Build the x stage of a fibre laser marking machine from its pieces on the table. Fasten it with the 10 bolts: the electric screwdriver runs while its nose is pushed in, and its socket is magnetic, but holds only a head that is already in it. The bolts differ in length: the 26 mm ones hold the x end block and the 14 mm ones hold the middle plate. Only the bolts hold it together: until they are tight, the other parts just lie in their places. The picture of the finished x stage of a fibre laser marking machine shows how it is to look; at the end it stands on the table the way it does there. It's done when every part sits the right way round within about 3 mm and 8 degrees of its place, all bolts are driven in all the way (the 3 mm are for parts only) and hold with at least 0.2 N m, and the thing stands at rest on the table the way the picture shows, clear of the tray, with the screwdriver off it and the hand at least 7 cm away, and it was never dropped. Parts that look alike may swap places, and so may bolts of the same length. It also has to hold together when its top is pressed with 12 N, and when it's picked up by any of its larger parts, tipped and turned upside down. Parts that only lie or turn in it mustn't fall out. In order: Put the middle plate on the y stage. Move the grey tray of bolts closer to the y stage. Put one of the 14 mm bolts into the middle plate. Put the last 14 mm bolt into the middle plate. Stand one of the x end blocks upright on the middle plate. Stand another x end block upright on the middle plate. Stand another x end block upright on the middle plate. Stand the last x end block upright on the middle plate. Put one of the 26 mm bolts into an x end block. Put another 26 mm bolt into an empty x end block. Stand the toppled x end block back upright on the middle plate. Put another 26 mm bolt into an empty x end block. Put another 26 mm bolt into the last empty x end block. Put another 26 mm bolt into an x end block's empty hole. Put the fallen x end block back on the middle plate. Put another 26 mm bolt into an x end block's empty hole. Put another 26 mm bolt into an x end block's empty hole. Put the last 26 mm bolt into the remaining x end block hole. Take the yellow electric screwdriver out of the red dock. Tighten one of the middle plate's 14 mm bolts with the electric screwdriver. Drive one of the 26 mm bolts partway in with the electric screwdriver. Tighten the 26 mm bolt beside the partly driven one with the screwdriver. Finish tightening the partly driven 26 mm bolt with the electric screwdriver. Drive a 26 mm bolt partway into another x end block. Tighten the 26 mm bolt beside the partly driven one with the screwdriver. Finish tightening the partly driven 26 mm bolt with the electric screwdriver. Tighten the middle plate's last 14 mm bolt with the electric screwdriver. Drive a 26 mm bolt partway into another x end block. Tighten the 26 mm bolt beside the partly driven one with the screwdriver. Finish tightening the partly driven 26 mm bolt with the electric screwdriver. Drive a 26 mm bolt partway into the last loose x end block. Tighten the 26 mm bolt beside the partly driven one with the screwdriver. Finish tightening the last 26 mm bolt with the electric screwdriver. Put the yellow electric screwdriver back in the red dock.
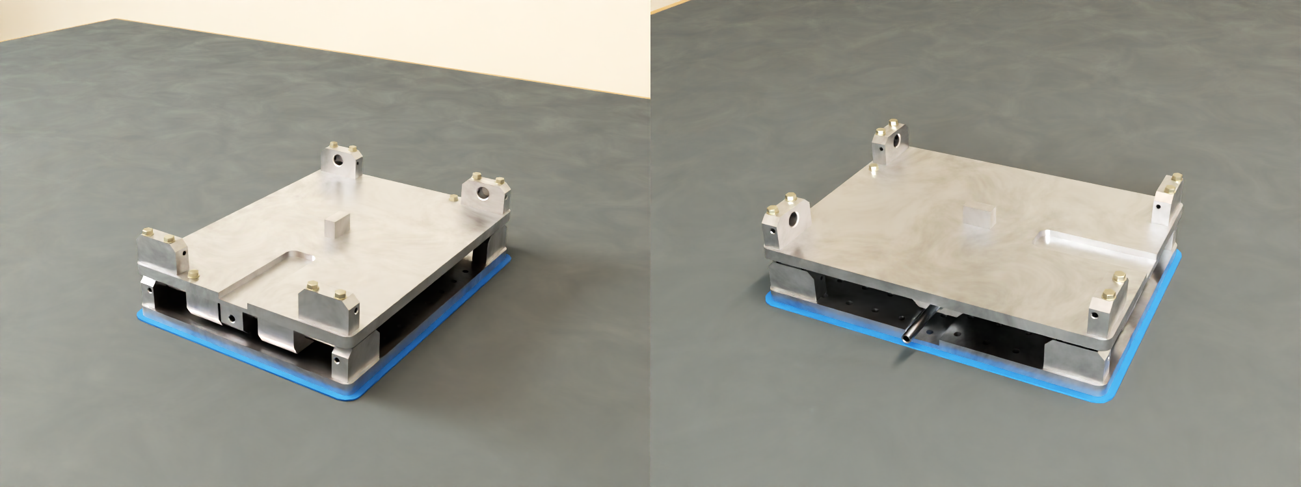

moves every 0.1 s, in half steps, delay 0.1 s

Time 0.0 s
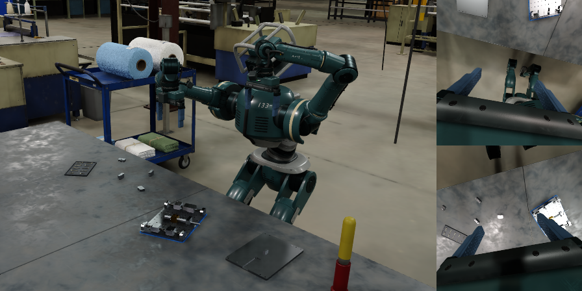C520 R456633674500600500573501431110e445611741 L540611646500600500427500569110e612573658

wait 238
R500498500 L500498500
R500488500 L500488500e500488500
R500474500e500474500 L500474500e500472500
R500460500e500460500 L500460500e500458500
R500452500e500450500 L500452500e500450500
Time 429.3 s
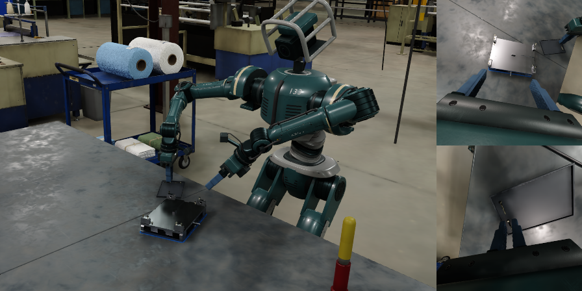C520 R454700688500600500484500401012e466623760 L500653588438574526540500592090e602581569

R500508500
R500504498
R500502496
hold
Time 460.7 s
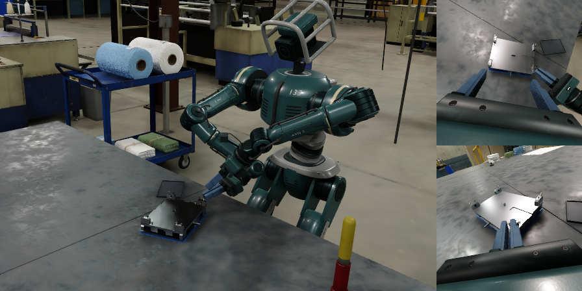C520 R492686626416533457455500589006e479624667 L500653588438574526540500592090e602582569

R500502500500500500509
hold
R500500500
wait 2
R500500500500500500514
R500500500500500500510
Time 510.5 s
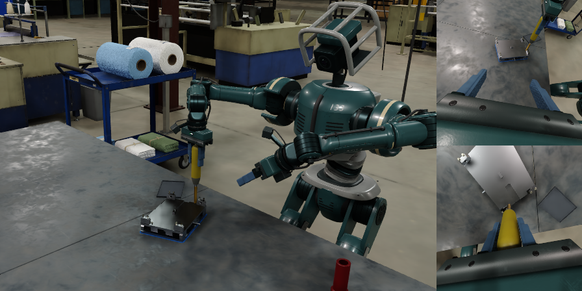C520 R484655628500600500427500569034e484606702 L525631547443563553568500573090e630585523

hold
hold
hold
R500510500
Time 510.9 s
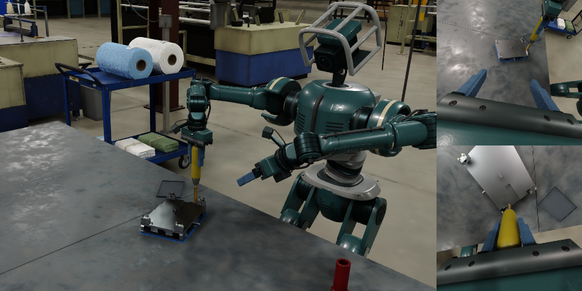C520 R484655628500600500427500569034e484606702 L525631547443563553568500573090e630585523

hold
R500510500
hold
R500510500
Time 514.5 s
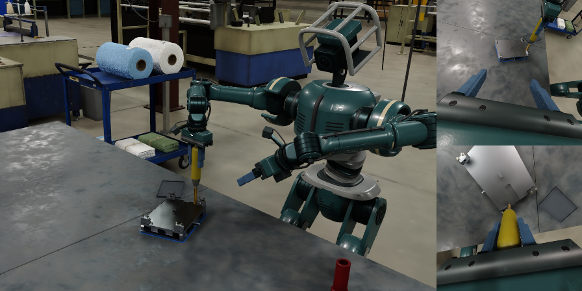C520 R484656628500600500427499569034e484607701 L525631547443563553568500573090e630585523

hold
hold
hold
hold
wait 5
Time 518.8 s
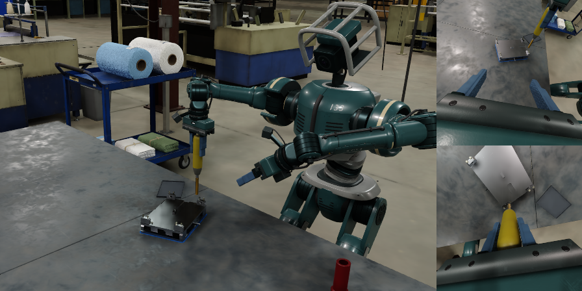C520 R485645627500600500427500569034e484604700 L525631547443563553568500573090e630585523

R508500499
R502502500
hold
hold
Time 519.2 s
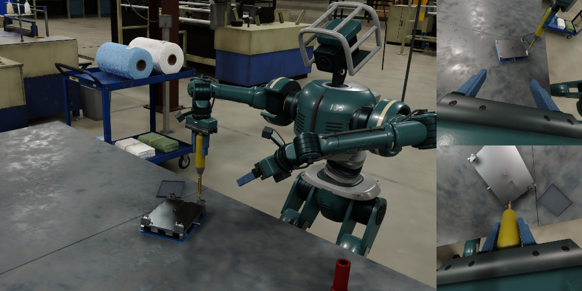C520 R488644627500600500427500569034e484604700 L525631547443563553568500573090e630585523

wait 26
R502500500
R502506498
R500510498
R500510498
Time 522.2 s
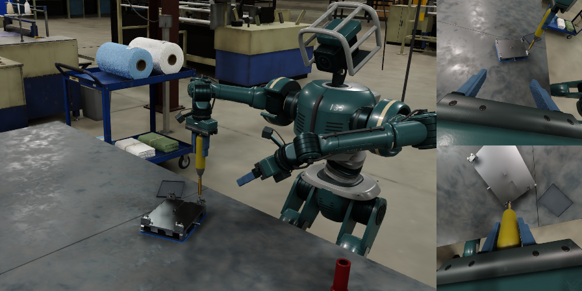C520 R488646627500600500427500569034e484604700 L525631547443563553568500573090e630585523

R500508500
R500506500
hold
R500500500
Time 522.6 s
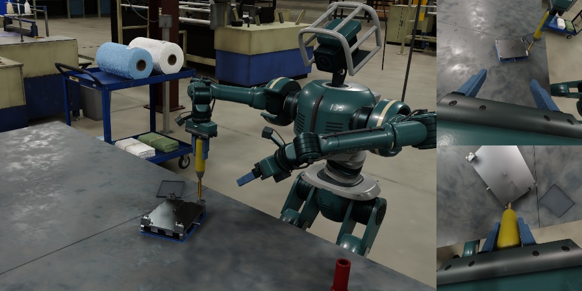C520 R488648627500600500427500569034e484605700 L525631547443563553568500573090e630585523

hold
hold
R502500500
hold
hold
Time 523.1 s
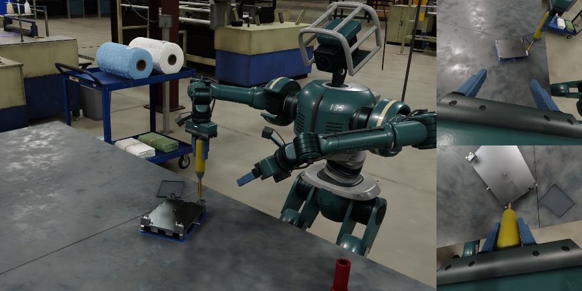C520 R488648627500600500427500569034e484605700 L525631547443563553568500573090e630585523

hold
hold
hold
hold
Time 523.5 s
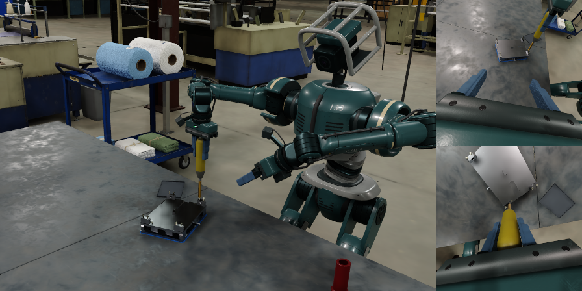C520 R488648627500600500427500569034e484605700 L525631547443563553568500573090e630585523

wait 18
R500498502
hold
R500498502
R500498502
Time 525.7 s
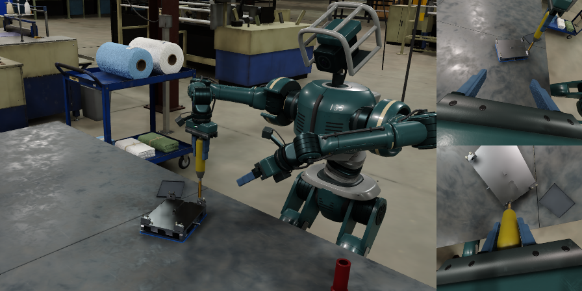C520 R488648627500600500427500569034e484605700 L525631547443563553568500573090e630585523

hold
hold
hold
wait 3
Re498518496
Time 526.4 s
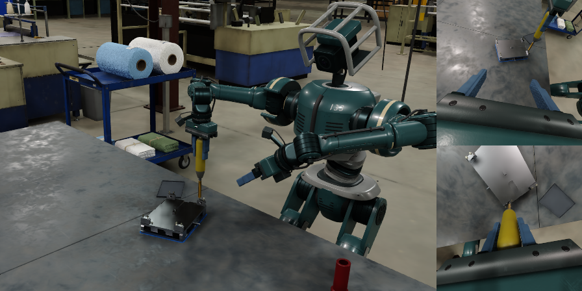C520 R488648627500600500427500569034e484605700 L525631547443563553568500573090e630585523

hold
hold
hold
R500500500
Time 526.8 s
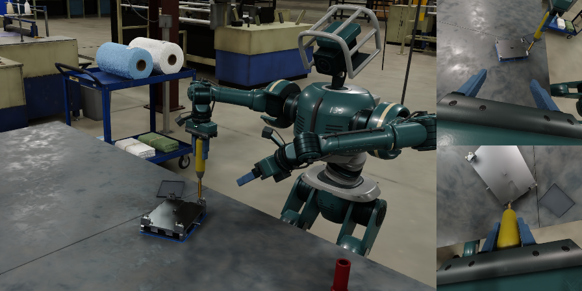C520 R488648627500600500427500569034e484607700 L525631547443563553568500573090e631586524

hold
hold
hold
hold
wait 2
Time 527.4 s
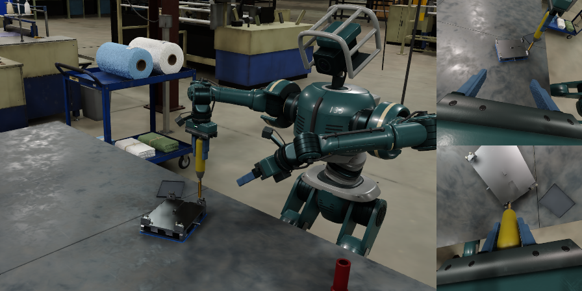C520 R488648627500600500427500569034e484607700 L525631547443563553568500573090e630586524

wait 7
R500504500
R500506500
R500508498
R500508498
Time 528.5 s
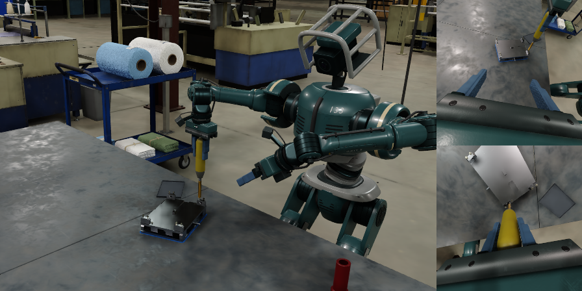C520 R488648627500600500427500569034e484607700 L525631547443563553568500573090e630586524

R500508498
hold
R500508500
hold
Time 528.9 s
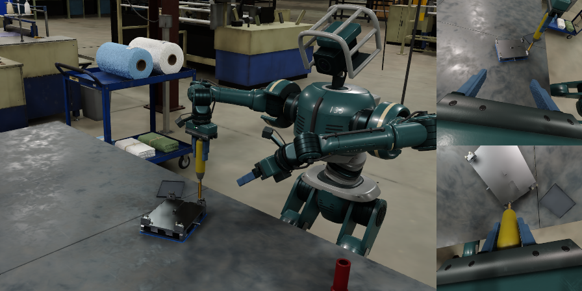C520 R488649627500600500427500569034e484607700 L525631547443563553568500573090e630586524

R500508500
hold
R500508500
R500510500
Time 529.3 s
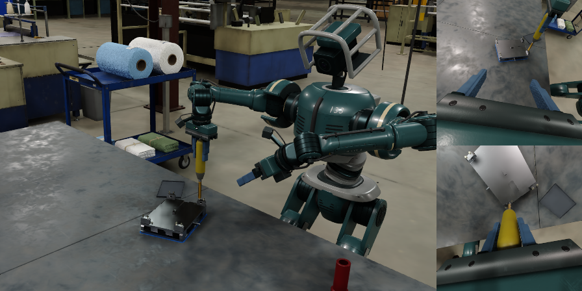C520 R488649627500600500427500569034e484608700 L525631547443563553568500573090e630586524

hold
hold
hold
hold
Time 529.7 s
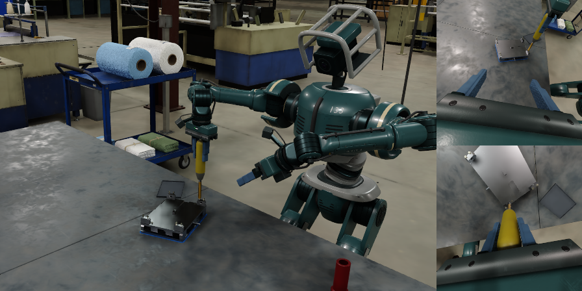C520 R488650627499600500427499569034e484608700 L525631547443563553568500573090e630586524

hold
hold
hold
R500500500
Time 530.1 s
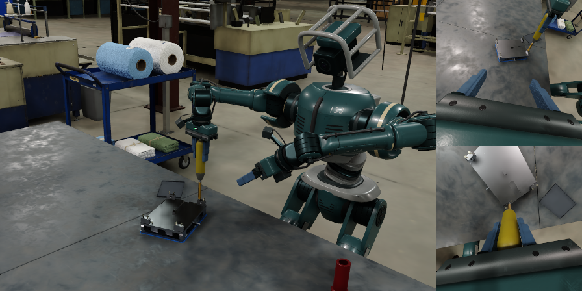C520 R488650627500600500427500569034e484608700 L525631547443563553568500573090e630586524

R500490500
R498482500
R498474498
R500478498
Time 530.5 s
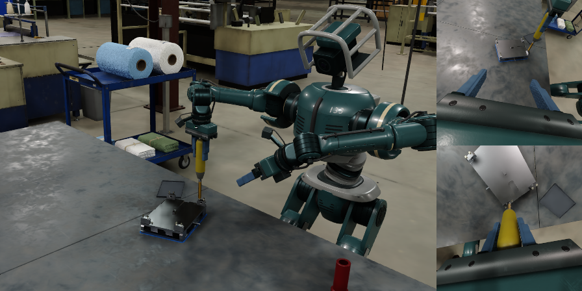C520 R487648627500600500427500569034e484607700 L525631547443563553568500573090e630586524

R502490498
hold
R500498500
hold
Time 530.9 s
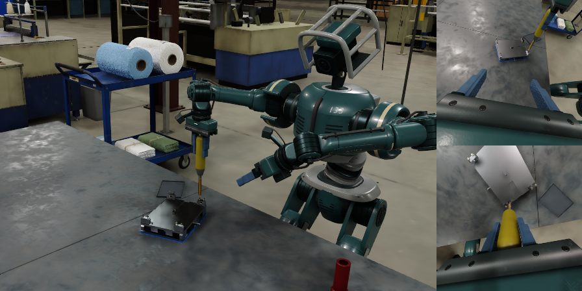C520 R488645627500600500427500569034e484606699 L525631547443563553568500573090e630586524

hold
hold
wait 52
R504498498
R512498497
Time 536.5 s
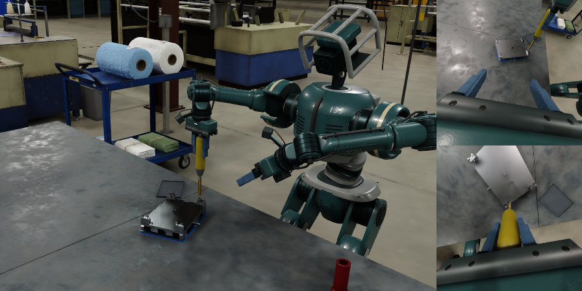C520 R488646627500600500427500569034e484607699 L525631547443563553568500573090e630586524

R519500494
R519502494
R515502495
R508504497
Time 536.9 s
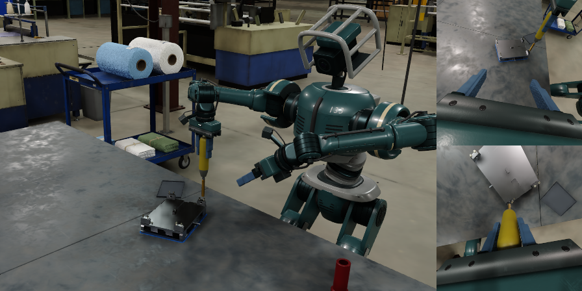C520 R491646626500600500427500569034e483607698 L525631547443563553568500573090e630586524

R504504498
R500504500
hold
hold
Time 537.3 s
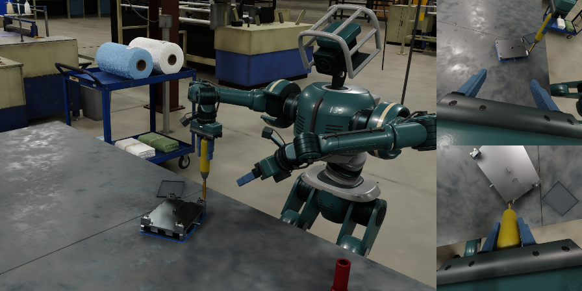C520 R492648625500600500427500569034e483607697 L525631547443563553568500573090e630586524

R500498500
hold
R502500500
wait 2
R500498500
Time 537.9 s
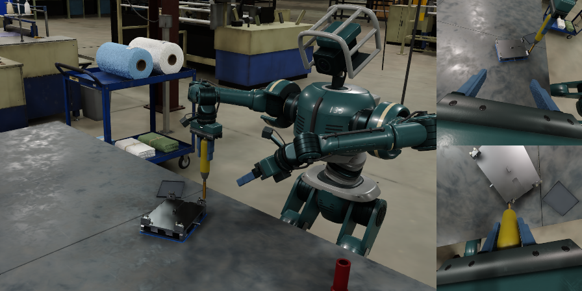C520 R492648625500600500427500569034e483607697 L525631547443563553568500573090e630586524

hold
hold
hold
hold
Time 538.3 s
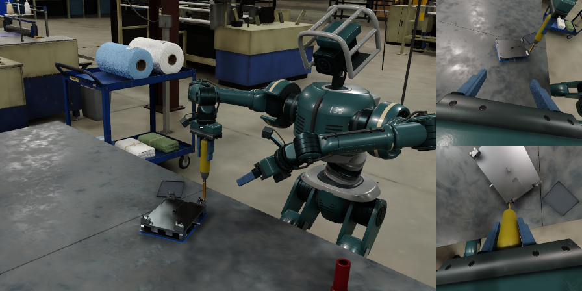C520 R492648625500600500427500569034e483607697 L525631547443563553568500573090e630586524

hold
hold
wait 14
R500502500
R500506500
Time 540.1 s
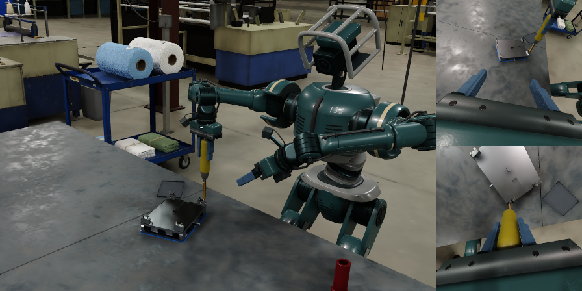C520 R492648625500600500427500569034e483607697 L525631547443563553568500573090e630586524

R500510500
R500508500
R500508500
hold
